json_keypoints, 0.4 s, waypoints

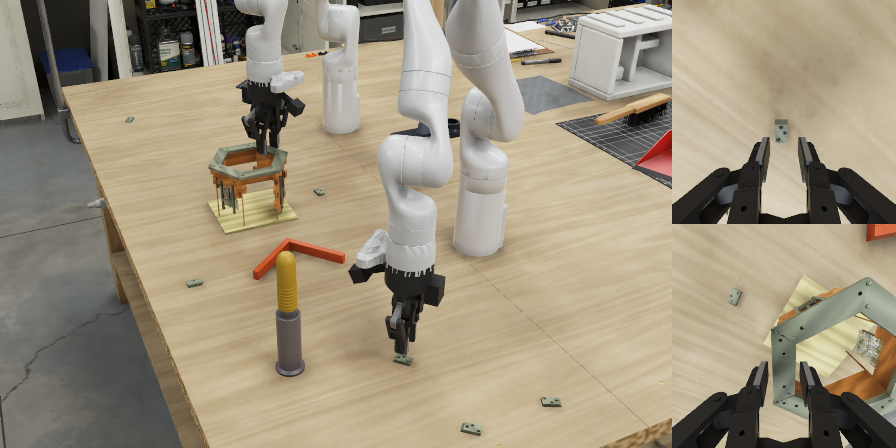R 374 -23 146, 0 -2 -100, 87 49 -1, 33. L 366 579 54, 0 0 -100, -76 -66 0, 30. Camera 864 1395 827, -36 -78 -51, -91 42 0
{"right": {"points": [374.5, -20.9, 266.3, 351.0, -35.9, 146.5, 397.6, -9.8, 146.0]}, "left": {"points": [366.1, 579.0, 174.0, 347.0, 563.0, 54.0, 384.8, 595.8, 54.0]}}

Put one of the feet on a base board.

{"right": {"points": [375.9, -22.1, 292.1, 352.4, -36.7, 172.3, 399.0, -10.6, 171.9]}, "left": {"points": [369.1, 580.0, 158.7, 350.1, 563.6, 38.7, 388.1, 596.2, 38.7]}}
